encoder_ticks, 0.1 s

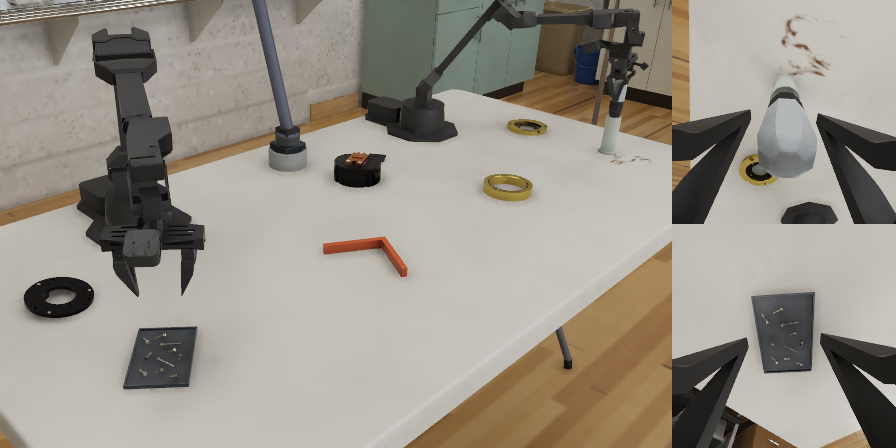R joints -26 17 91 0 72 14, 449 -658 105, 1 -1 -100, 64 77 0, 66. L joints -29 36 49 0 96 -14, 516 719 160, -1 0 -100, 25 -97 0, 60. Camera 1310 -1138 703, -63 63 -45, 70 71 2
1756,2240,3078,2046,2870,2210,66,1723,2453,2610,2046,3136,1887,60

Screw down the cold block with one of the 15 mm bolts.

1756,2240,3078,2046,2869,2210,66,1726,2461,2610,2045,3128,1890,60
